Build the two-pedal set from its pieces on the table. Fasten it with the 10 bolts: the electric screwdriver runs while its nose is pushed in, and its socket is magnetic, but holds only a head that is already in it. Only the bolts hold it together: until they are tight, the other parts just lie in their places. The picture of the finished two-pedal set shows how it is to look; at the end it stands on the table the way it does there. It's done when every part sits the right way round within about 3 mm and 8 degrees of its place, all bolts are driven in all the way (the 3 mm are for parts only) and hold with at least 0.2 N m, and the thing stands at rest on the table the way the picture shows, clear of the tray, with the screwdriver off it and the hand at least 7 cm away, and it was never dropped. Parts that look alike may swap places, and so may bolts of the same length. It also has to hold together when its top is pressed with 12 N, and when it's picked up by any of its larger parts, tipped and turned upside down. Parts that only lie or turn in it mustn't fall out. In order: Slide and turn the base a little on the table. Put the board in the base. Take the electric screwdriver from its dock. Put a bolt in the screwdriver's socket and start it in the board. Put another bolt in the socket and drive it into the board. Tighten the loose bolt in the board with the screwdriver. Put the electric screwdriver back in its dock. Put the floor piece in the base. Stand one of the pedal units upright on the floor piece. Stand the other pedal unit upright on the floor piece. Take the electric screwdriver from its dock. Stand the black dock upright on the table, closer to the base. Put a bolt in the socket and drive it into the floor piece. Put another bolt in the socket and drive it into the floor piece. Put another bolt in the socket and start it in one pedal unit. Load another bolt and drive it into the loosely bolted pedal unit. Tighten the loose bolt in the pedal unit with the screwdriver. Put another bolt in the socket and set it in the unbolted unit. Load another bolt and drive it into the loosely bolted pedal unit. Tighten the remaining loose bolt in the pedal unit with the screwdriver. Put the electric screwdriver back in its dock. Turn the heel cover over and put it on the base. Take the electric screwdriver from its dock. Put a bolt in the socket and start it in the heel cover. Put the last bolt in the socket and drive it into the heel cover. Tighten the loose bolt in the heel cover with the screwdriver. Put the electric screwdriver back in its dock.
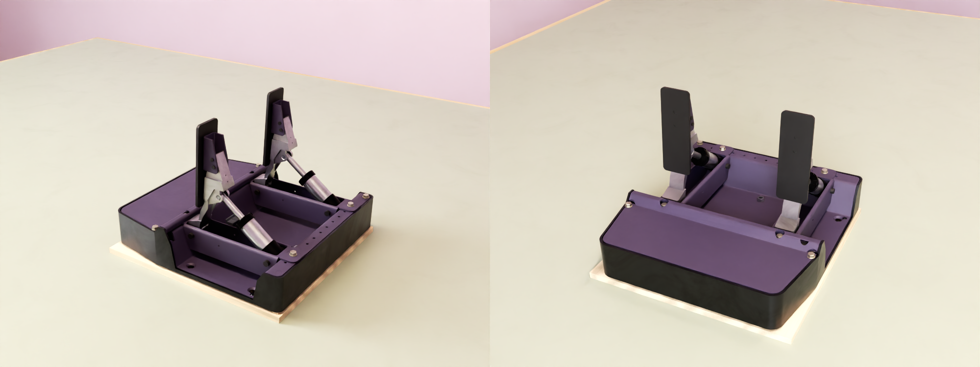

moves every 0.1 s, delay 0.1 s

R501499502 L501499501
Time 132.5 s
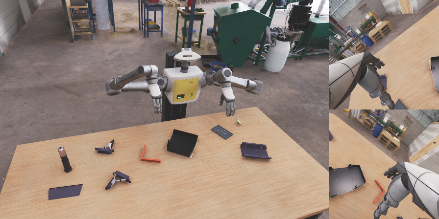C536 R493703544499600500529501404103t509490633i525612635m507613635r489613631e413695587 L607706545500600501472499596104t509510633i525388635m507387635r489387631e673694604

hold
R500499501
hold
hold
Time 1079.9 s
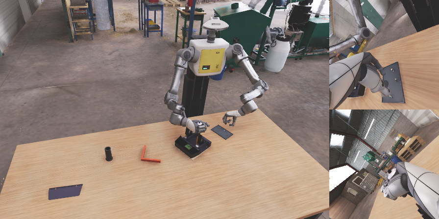C536 R578721519599499511511496401000t522561616i521538576m506537576r490533570e521742626 L631763573489598486589503454008t517466622i519432624m507453580r489457571e703714639

L505506504512500491500
R501498501500500501500 L503505503510501493500
L502502502506501495500
L502500502503500498500
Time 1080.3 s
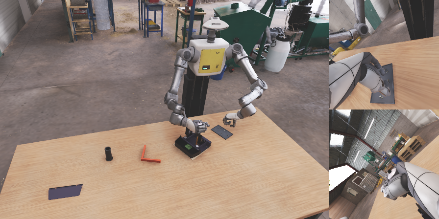C536 R578721519599499511511497401000t522561616i521538576m506537576r490533570e521742626 L634767575502600504589500454008t517466622i519432624m507453580r489457571e696710633

Rr500511489 L502500502501500499500
hold
R500498502m499510487
hold
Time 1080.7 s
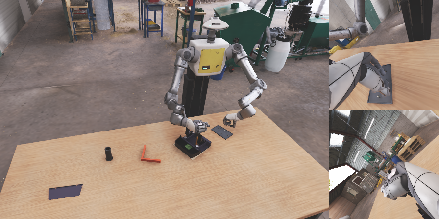C536 R579721519599499511511497401000t522561616i521538576m506537576r490533570e521742626 L634767575504600507588500453008t517466622i519432624m507453580r489457571e695709632

hold
hold
hold
Rm500509488
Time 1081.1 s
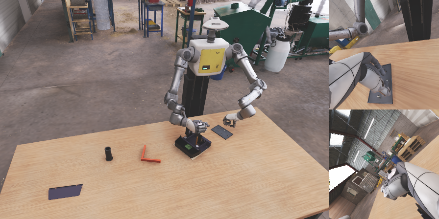C536 R578721519599499511511497401000t522561616i521538576m505537576r490533570e520742626 L634767575504600507588499453008t517466622i519432624m507453580r489457571e695709632

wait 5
Rr499511490
hold
Rm501509487
hold
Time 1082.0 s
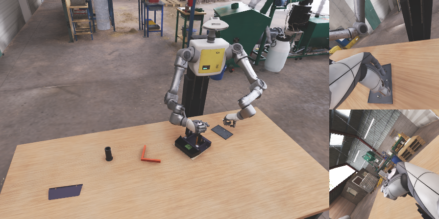C536 R578721519599499511511497401000t522561616i521538577m506537576r490533570e520742626 L634767575504600507588499453008t517466622i519432624m507453580r489457571e695709632

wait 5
Rr499511489
hold
Rm500509487
hold
hold
hold
R501502502
R501507502
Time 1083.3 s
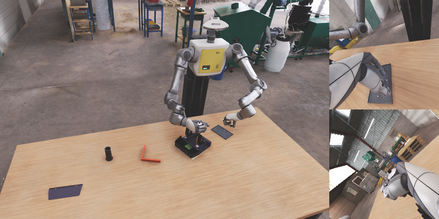C536 R578721519599499511511497401000t522561616i521538576m506537576r490533570e520742626 L634767575504600507588499453008t517466622i519432624m507453580r489457571e695709632

R501509502
R501508502
R502506502
R501504502
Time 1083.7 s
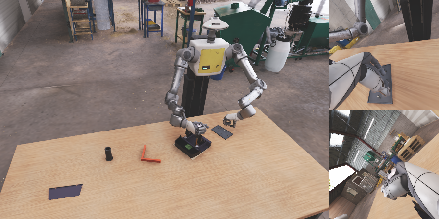C536 R578725520599499511511497401000t522561616i521538576m506537576r490533570e521743627 L634767575504600507588499453008t517466622i519432624m507453580r489457571e695709632

R501501502m499509488
hold
hold
hold
R501498502500500501500
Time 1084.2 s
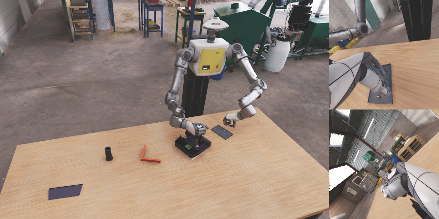C536 R579727520599499511511497401000t522561616i521538576m505537576r490533570e522743627 L634767575504600507588499453008t517466622i519432624m507453580r489457571e695709632

hold
Rm500509487
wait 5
Rm501510488
hold
hold
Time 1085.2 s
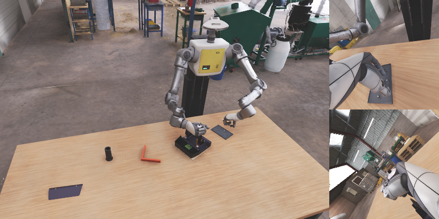C536 R579727520599499511511497401000t522561616i521538577m506537576r490533570e522743627 L634767575504600507588499453008t517466622i519432624m507453580r489457571e695709632

hold
hold
Rm500509487
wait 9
R501499502
hold
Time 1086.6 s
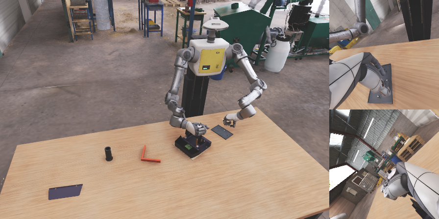C536 R579727520599499511511497401000t522561616i521538576m506537576r490533570e522743627 L634767575504600507588499453008t517466622i519432624m507453580r489457571e695709632

hold
hold
hold
hold
